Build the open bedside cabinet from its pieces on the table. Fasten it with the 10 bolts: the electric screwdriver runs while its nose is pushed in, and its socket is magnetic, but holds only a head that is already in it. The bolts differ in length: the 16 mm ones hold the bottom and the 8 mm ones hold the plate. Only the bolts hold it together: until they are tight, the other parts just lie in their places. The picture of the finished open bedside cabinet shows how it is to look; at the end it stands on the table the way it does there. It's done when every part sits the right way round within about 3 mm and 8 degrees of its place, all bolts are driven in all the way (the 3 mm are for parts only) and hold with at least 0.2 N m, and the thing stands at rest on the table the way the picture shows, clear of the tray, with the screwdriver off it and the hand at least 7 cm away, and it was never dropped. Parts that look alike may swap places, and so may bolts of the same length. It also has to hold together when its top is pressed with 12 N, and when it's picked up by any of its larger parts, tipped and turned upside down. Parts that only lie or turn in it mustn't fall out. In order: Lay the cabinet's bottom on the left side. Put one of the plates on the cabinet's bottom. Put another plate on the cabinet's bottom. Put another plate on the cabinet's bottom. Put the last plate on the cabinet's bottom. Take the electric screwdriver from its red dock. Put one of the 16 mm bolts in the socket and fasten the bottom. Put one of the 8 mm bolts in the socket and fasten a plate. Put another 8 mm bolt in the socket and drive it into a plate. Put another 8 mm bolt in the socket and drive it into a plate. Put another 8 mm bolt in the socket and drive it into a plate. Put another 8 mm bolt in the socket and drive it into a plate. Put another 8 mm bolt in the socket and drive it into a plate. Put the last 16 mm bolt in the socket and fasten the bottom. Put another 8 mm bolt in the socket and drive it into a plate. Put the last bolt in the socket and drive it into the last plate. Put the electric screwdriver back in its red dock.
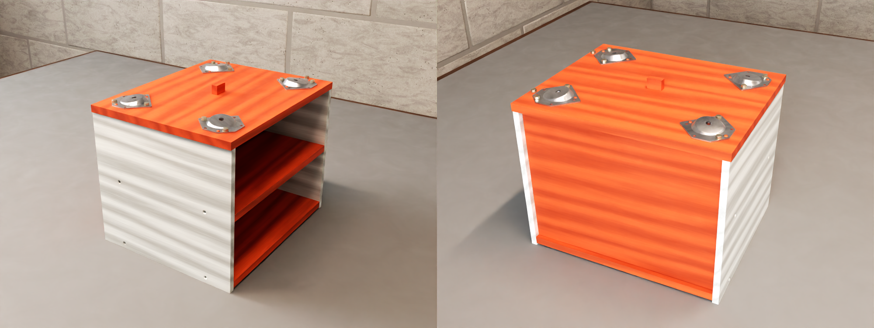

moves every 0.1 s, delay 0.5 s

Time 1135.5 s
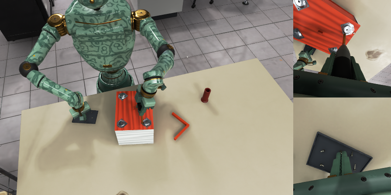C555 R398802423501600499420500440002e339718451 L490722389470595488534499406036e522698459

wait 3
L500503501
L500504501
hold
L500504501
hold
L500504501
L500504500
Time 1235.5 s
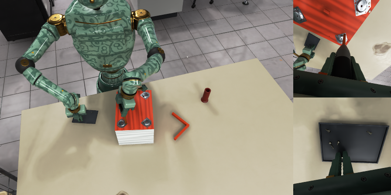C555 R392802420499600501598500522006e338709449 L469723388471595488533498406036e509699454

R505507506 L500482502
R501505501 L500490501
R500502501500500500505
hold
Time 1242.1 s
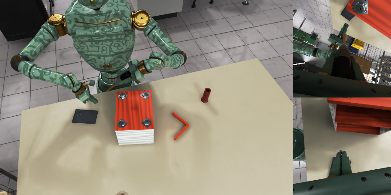C555 R426760428548587505525491404002e333707451 L462718431413546485526519405036e543734485

R501498501500501500500
hold
hold
hold
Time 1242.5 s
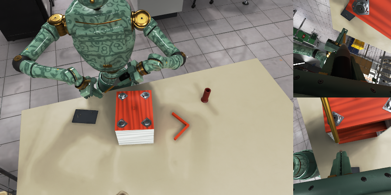C555 R434750430554584505509500400002e337705450 L461718431413546485527519405036e543734485

hold
hold
hold
hold
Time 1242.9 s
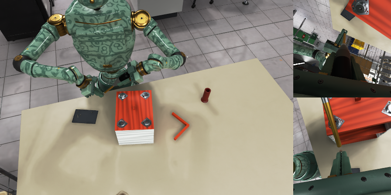C555 R435750430554584504508500400002e337705449 L461718431413546485527519405036e543734485

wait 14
R501496500
R502492499
R504490499
R505491499
R506490500
R508488501
R507490501
R505494501
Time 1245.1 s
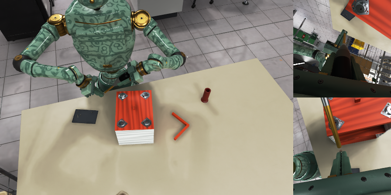C555 R435748430554584504508500400002e338704449 L461718431413546485527519405036e543734485

hold
hold
R501497501
R497500501
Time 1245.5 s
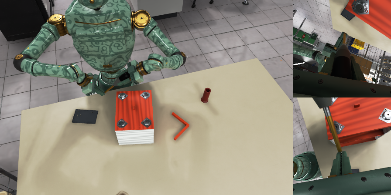C555 R438744429553585504508500400002e341702448 L462718431413546485527519405036e543734485

R496501502
R497500503
R499499503
hold
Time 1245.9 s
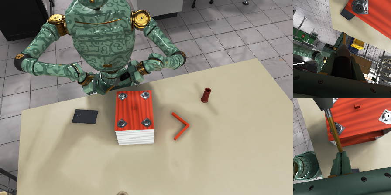C555 R438744430552585504508500400001e341701448 L462718431413546484527518406036e543734485

hold
hold
hold
hold
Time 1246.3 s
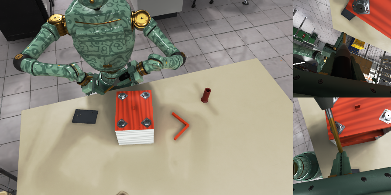C555 R437744430554584504508500400001e339702448 L461718431412546485526519405036e543734485

hold
hold
hold
hold
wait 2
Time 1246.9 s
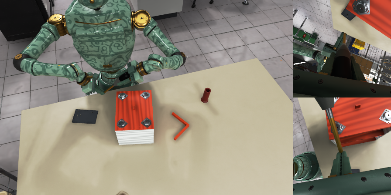C555 R437744430554584504508500400001e339702448 L461718431412546485526520405036e543734485

hold
hold
hold
hold
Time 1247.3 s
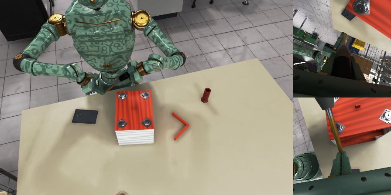C555 R437744430554584504508500400001e339702448 L461718431412546485526520405036e543734485

R499499499500499500514
R499500499500499500513
R499500499
hold
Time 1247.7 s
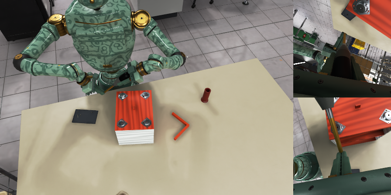C555 R437744430554584504508500400001e339702448 L461718431412546485526519405036e543734485

hold
hold
hold
hold
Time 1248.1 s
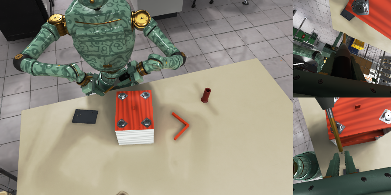C555 R437744430554584505509500400014e339702448 L461718431413547485527519405036e543734485

hold
hold
hold
hold
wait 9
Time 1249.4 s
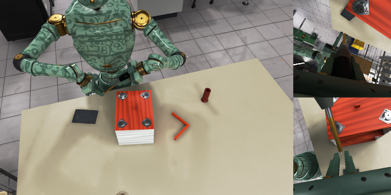C555 R437745430554584505509500400014e339702448 L461718431413546485527519405036e543734485

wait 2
R497498501
R490494500
R481496499498498501500 L502496501
R470509499494492505500 L506488502500500499500
R464524499491485509500 L509485502500500495500
R463535499490479512500 L508490502500500486500
R463540498489476514500 L507495502501500478500
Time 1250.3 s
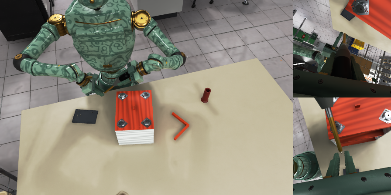C555 R436744430554584505509500400014e337702449 L461718431413546485527519405036e543734485

R464538497489474514500 L506496502501499474500
R463536497490472515500 L506496502501499473500
R462537498492472516500 L504496502501500473500
R464537499493473516500 L503497502501500475500
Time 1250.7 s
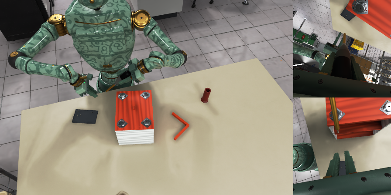C555 R422750429545589504525492403014e330701452 L464714432416552485528517405036e545726482

R465536499495474514500 L502499502501500476500
R468534498497478512500 L501503502501500481500e484475487
R473532498499485509500 L500509502501500490500
R481528499499491506500 L500512502
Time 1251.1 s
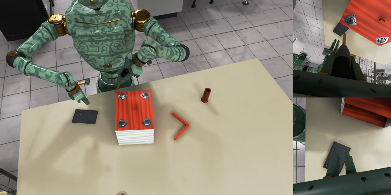C555 R406767427524597503563487423014e329701453 L466713432442580486533508406036e543707473

R490521500499496503500 L500507502500501500500
R496515501
hold
R500501501
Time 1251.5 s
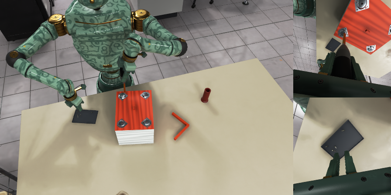C555 R392783425504600502587497451014e329702453 L467714433470595488534499406036e537697468

hold
hold
hold
hold
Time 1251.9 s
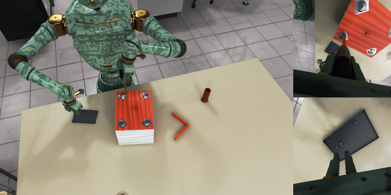C555 R388792425500600502590501456014e329705453 L467717433471595488534499406036e537698468

R500500500
hold
hold
hold
R500499501
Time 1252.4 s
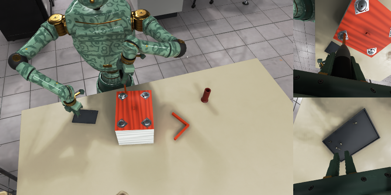C555 R388792425500600502589501455014e329705453 L467716433470595488534499406036e537698468

hold
hold
hold
hold
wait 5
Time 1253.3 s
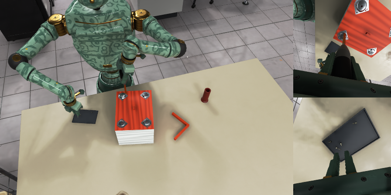C555 R388792425500600502590501455014e329705453 L467716433470595488534499406036e537698468

hold
hold
hold
hold
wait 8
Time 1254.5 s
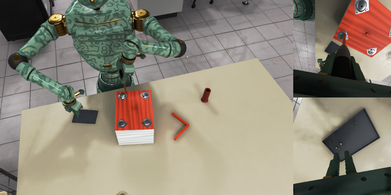C555 R388792425500600502590501455014e329705453 L467716433470595488534499406036e537698468

hold
hold
hold
hold
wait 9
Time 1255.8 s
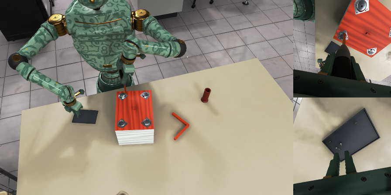C555 R388792425500600502590501455014e329705453 L467716433470595488534499406036e537698468

R500500501500500500503
R502505505500499500500 L501503501
R505513511500498500496 L502508501
R507518514 L502508501
R507519512500499500500
R504516509 L500499501
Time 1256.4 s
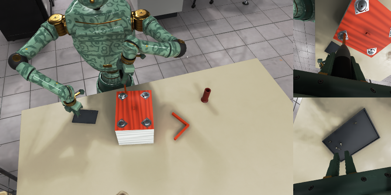C555 R388792425500600502590501455014e329705453 L467716433470595488534499406036e537698468

R502511504
R501506501
R500502500
hold
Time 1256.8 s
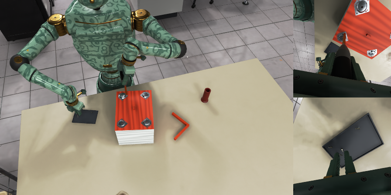C555 R390798429500600502590501457013e331710453 L467720433470595488534499406036e538701469

hold
hold
hold
hold
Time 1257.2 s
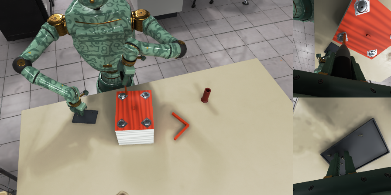C555 R391802431500600502590501457013e332712453 L467720433470595488534499406036e538700469

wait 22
L500499501
L500500501
hold
L501500500
hold
L500500500
L499500501
L498500501
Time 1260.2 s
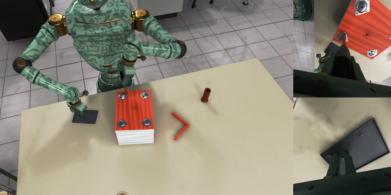C555 R391802430500600502591501457013e332712453 L467720433470595488534499406036e538701469

L498500502
hold
L501499502
hold
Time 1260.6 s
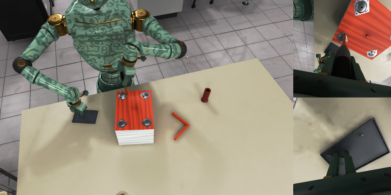C555 R391802431500600502591501457013e332712453 L467720433471595488534499406036e538701469

L502499501
hold
L501500500
L500500499
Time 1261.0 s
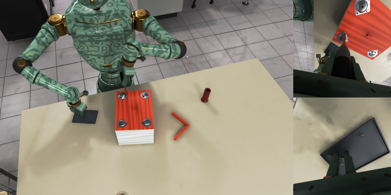C555 R391802430500600502591501457013e332712453 L467721433471595488534499406036e538701469

L499500499
L498499500500500499500
L499500501
L501500502
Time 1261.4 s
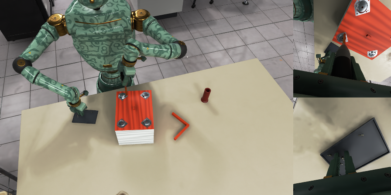C555 R391802430500600502591501457013e332712453 L467721433470595488534499406036e539702469

L501499502
hold
hold
hold
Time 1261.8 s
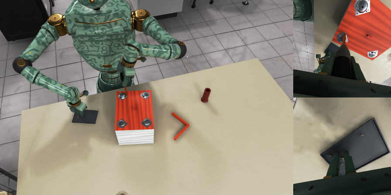C555 R391802431500600502591501457013e332712453 L467721433471595489534499406036e538701469

Le510466509
hold
L501501501
L501503501
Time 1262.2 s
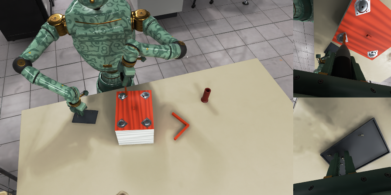C555 R391802430500600502590501457013e332712453 L467721433470595488534499406036e538702469

L501503500
L500503501
L500503501
L500504501
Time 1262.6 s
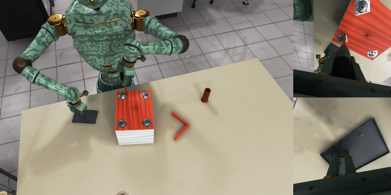C555 R391802431500600502590501457013e332712453 L467721433471595488534499406036e541694471

hold
hold
hold
hold
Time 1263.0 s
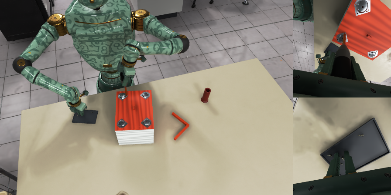C555 R391802431500600502591501457013e332712453 L467722433470595488534498406036e541694472

Le501495501
R500499500500500500496
L501504500
R500500500500500500497
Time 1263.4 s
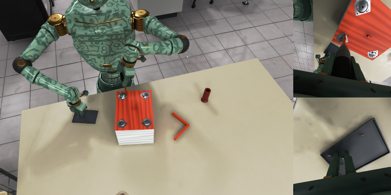C555 R391802431500600502591501457013e332712453 L467722433470595488534498406036e541694472

hold
L500504501
hold
hold
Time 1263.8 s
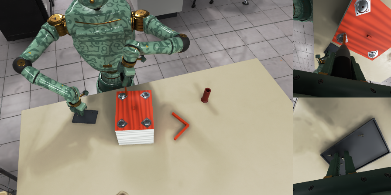C555 R391802431500600502591501457008e332712453 L467722433470595488534498406036e542693472

L501504500
L501505500
hold
hold
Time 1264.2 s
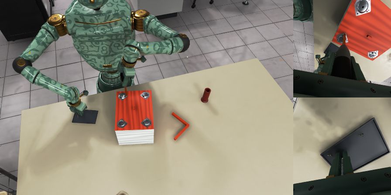C555 R391802431500600502590501457006e332712453 L467723433470595488534498406036e542693472

hold
L500504501
L500505501
hold
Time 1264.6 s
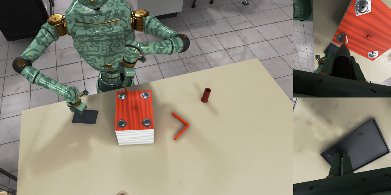C555 R391802431500600502591501457006e332712453 L467723433470595488534499406036e542693472

hold
hold
hold
hold
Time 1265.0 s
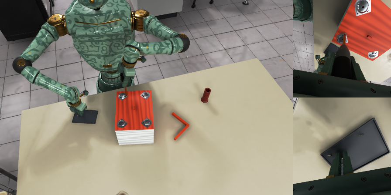C555 R391802431500600502591501457006e332712453 L467723433470595488534498406036e542693472

hold
L500505501
hold
hold
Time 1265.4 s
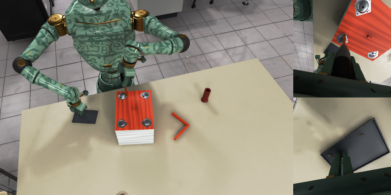C555 R391802431500600502591501457006e332712453 L467723433470595488534498406036e542693472

hold
hold
hold
hold
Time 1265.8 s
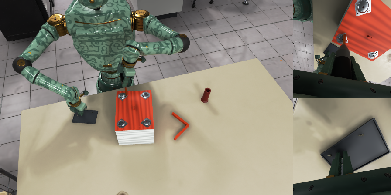C555 R391802431500600502591501457006e332712453 L467723433470595488534498406036e542693472

Le501498501
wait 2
R501498500 L500503500
R504493499 L500496500
R508491498 L500489500
R512496498 L499483501
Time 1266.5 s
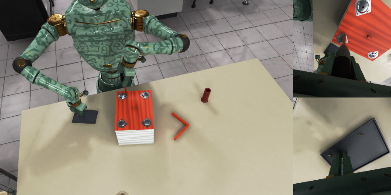C555 R391802431500600502591501457006e332712453 L467723433470595488534498406036e542692472

R513502498 L499477501
R508507499 L500479501
R502507500 L501485501
L500492501
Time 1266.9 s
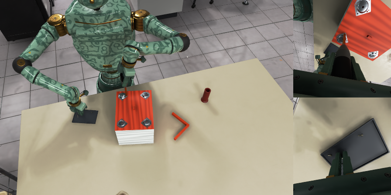C555 R392800430500600502590501457006e333711452 L467722433471595489534499406036e541691472

R500501501499500500505
hold
hold
hold
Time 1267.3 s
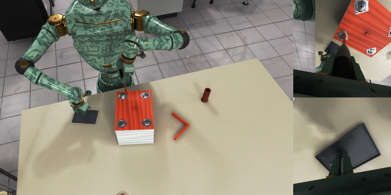C555 R396802429500600502591501457006e336713451 L467714433471595489534499406036e540686472

hold
hold
R499500499500499500500
R498500496500497500500
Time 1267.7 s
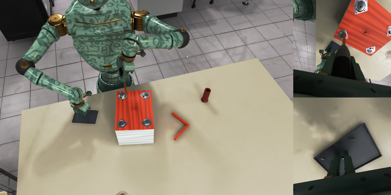C555 R396802430500600501590501457011e336713451 L467713433471595489534499406036e540685472

R497500493500495500500
R496499492500494500500
R496499492500495500500
R497501494500496500500
R498501497
R499501499500499500500
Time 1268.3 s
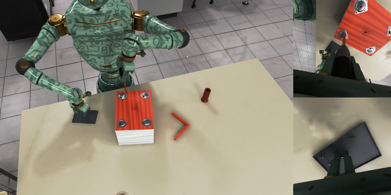C555 R395802428500600501592501461011e337712451 L467713433471595489534499406036e540685472

R499501499
hold
hold
hold
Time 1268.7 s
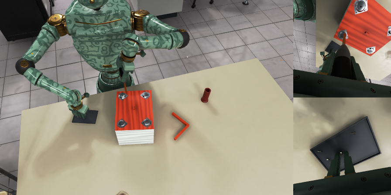C555 R394802425500600502594501467011e337712450 L467713433471595489534499406036e540685472

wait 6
R499500500
R499499500
hold
R500499500
hold
hold
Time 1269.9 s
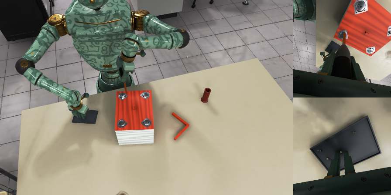C555 R394802425500600502595500467011e337712450 L467713433471595489534499406036e540685472

R500500500
hold
hold
hold
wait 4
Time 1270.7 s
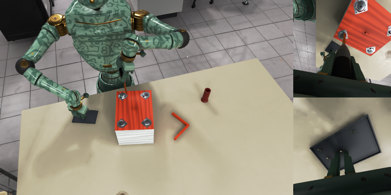C555 R394802425500600502595501467011e337712450 L467713433471595489534499406036e540685472

hold
hold
hold
hold
hold
R500499501
R501499501
hold
R500500501
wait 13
R500500501500500500497
hold
hold
hold
hold
R500500501500500500497
hold
hold
